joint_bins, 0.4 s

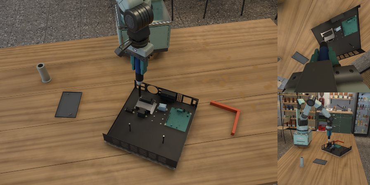R joints 53 34 58 124 -43 45 -101, 382 -73 239, 0 -1 -100, 71 70 0, 32. Camera 1050 -164 892, -64 8 -76, 15 99 -2

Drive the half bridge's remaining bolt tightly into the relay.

114 115 105 128 150 119 200 2
